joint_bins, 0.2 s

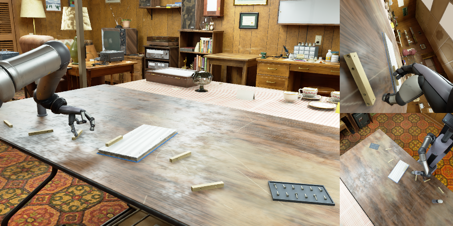R joints 107 -11 49 82 86 105 -55, 478 -5 40, -6 -51 -86, 66 -67 35, 49, tips 12 9 105, 20 70 106, 6 70 105, -9 34 55. Torso joints 657. Base. Camera -221 -957 438, 76 59 -27, 62 -79 1

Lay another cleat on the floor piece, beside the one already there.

127 133 138 128 129 115 140 158 128 128 128 128 128 128 128 128 128 128 128 128 128 128 128 128
